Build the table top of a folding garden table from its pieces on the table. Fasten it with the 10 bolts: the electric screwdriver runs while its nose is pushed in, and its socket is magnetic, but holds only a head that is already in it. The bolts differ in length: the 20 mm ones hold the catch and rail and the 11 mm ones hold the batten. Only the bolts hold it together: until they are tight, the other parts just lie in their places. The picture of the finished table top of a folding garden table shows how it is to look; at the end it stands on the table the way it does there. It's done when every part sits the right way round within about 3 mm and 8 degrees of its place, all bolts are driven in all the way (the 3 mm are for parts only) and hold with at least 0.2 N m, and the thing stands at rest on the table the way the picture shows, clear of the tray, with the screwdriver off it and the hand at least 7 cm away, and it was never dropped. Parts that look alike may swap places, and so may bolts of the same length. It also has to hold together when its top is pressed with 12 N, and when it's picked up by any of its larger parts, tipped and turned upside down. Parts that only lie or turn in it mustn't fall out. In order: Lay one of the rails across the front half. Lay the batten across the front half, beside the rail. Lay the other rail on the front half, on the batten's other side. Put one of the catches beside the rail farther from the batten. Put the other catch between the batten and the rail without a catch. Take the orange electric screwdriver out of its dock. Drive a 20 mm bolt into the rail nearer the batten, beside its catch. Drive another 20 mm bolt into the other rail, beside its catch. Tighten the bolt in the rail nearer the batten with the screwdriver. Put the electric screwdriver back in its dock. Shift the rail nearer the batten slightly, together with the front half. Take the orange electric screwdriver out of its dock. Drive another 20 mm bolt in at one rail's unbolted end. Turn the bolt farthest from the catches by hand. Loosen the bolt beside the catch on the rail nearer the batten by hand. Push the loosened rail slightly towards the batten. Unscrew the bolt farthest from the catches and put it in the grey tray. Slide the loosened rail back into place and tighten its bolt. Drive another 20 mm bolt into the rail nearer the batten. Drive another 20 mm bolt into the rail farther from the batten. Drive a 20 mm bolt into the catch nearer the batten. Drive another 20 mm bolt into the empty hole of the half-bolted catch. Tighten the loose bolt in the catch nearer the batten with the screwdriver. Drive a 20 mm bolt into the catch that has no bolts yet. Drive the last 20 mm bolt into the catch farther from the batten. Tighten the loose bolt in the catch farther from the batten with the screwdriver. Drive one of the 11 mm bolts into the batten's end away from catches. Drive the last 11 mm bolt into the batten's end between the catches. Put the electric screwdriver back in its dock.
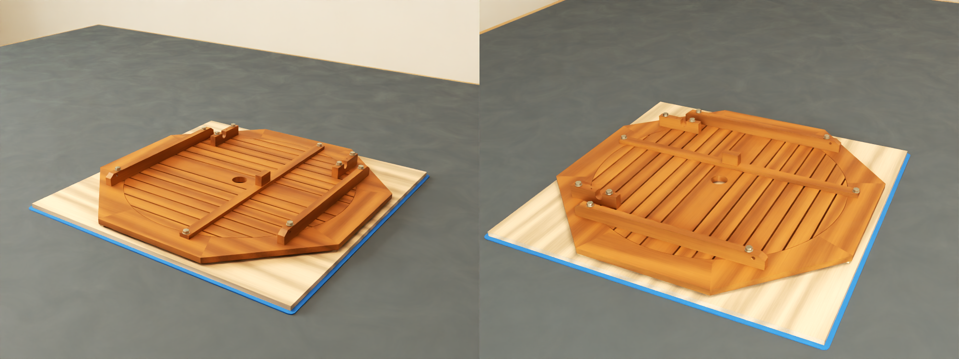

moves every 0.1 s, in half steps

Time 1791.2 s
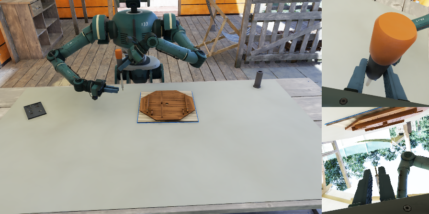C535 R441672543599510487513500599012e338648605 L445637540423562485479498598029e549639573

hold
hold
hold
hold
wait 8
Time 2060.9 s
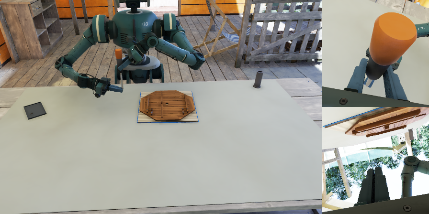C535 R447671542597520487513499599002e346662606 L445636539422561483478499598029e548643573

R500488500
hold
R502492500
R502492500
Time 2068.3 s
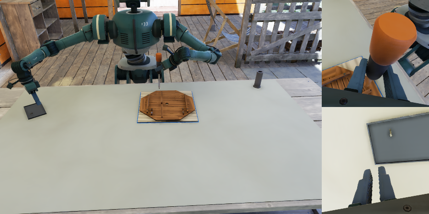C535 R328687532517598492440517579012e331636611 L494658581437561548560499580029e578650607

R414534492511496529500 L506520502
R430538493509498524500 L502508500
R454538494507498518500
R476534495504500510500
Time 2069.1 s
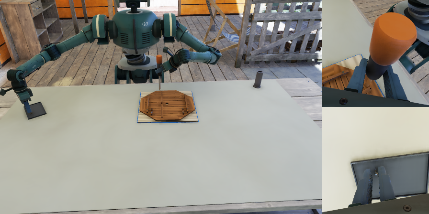C535 R314697531500600499438501578012e335639603 L494660581437561549561500579029e578650608

hold
hold
hold
hold
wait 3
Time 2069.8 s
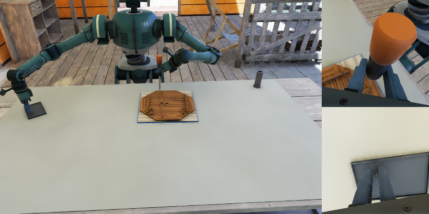C535 R314697531500600499438501578012e335639603 L494660581437561549561499579029e578650608

hold
hold
hold
hold
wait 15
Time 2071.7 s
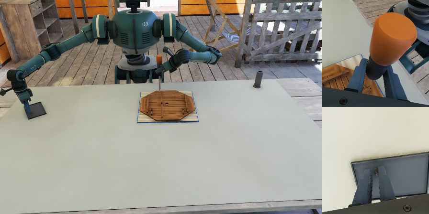C535 R314697531500600499438501578012e335639603 L494660581437561549561499579029e578650608

hold
hold
hold
hold
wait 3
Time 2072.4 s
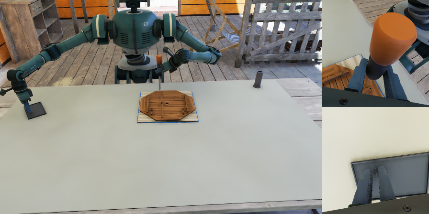C535 R314697531500600499438501578012e335639603 L494660581437561549561499579029e578650608

hold
hold
hold
hold
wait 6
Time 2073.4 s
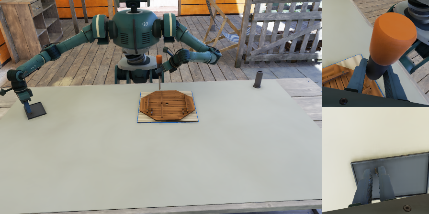C535 R314697531500600499438501578012e335639603 L494660581437561549561499579029e578650608

hold
hold
hold
hold
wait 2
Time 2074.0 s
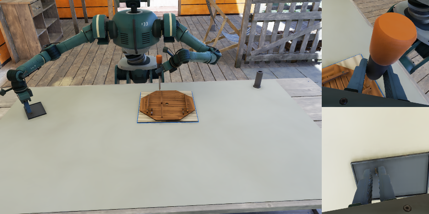C535 R314697531500600499438501578012e335639603 L494660581437561549561499579029e578650608

hold
hold
hold
hold
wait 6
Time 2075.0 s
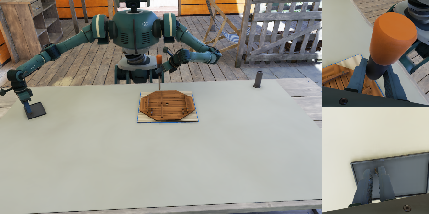C535 R314697531500600499438501578012e335639603 L494660581437561549561499579029e578650608

hold
hold
R500502500 L502500502
R500506500500502500500 L506502504
R500510500502502500500 L508502506
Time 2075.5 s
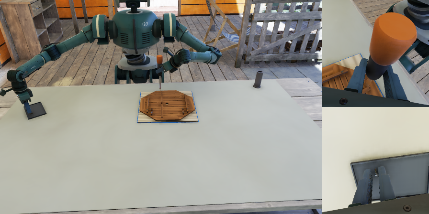C535 R314698531500600499438501579012e335639603 L495661581437561548561499579029e579650608

R498510500502502500500 L506502506
R498510498 L506502504
R500510498500502500500 L506504504
R500510500 L506504506
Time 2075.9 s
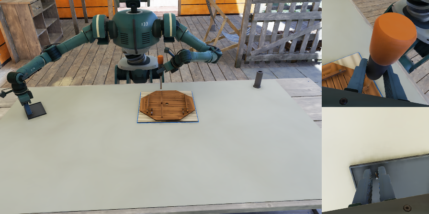C535 R314700530500600500439501579012e336640602 L496662583437561548561500579029e580650610

R500508500 L506502506
R500508500 L504502502
R500508500 L502504500
R500510500
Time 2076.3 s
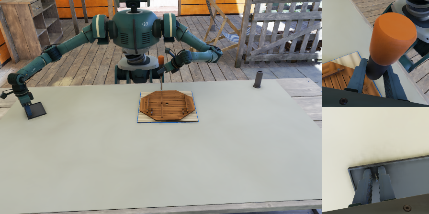C535 R314702530500600500439500579012e336641602 L497663583437561549561500579029e581649612

R500508500
R500500500
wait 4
R500500500500500500488
hold
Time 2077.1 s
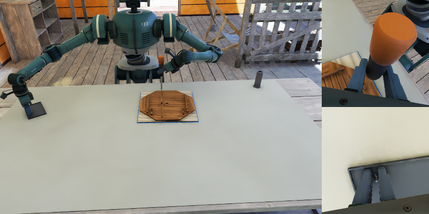C535 R314702530500600500439500579011e336641602 L497663583437561548561499579029e581649612

hold
hold
hold
hold
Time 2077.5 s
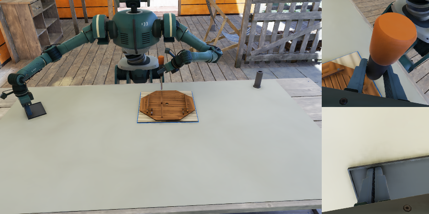C535 R314702530500600500439500579002e336641602 L497663583437561548561500579029e581649612

hold
hold
hold
hold
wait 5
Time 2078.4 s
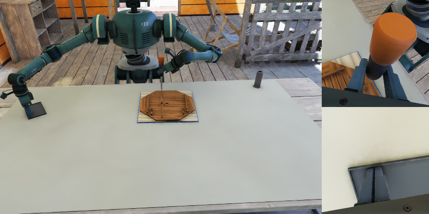C535 R314702530500600500439500579002e336641602 L497663583437561549561499579029e581649612

hold
hold
hold
hold
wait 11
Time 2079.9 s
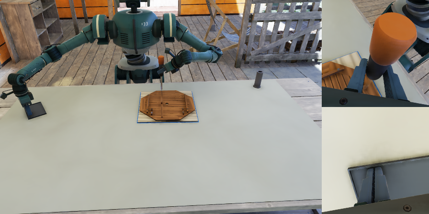C535 R314702530500600500439500579002e336641602 L497663583437561548561499579029e581649612

hold
hold
hold
hold
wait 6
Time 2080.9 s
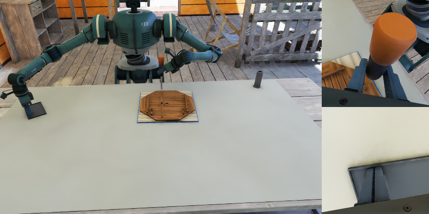C535 R314702530500600500439500579002e336641602 L497663583437561549561499579029e581649612

hold
hold
hold
hold
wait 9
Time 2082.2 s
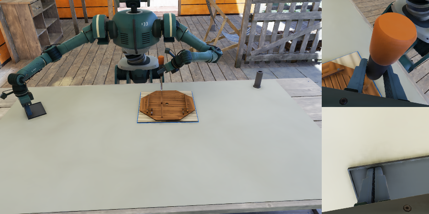C535 R314702530500600500439500579002e336641602 L497663583437561548561499579029e581649612

hold
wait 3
L500500500
L500502500
L500504500
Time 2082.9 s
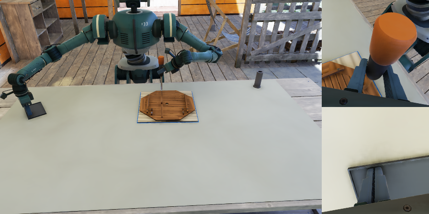C535 R314702530500600500439500579002e336641602 L497663583437561549561499579029e581650612

L500506500
L500508500
L500508500
L500498500
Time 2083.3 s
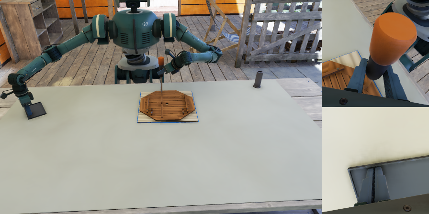C535 R314702530500600500439500579002e336641602 L497664583437561549561499579029e581650612

L500498500
hold
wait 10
L500498500
L500494500
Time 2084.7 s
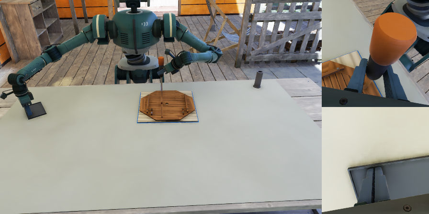C535 R314702530500600500439500579002e336641602 L497664583437561548561499579029e581650612

hold
L500494498
hold
hold
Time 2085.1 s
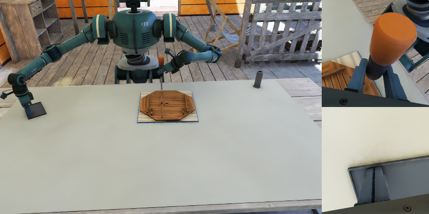C535 R314702530500600500439500579002e336641602 L497663583437561548561500579029e581650612

L498498500
hold
hold
hold
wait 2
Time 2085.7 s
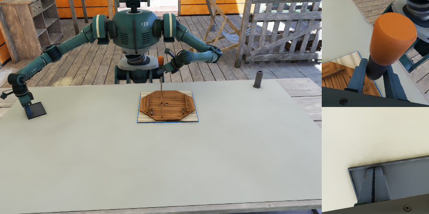C535 R314702530500600500439500579002e336641602 L497663583437561549561500579029e580650611

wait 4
L502500500
L502502500
L500506500
L500508500
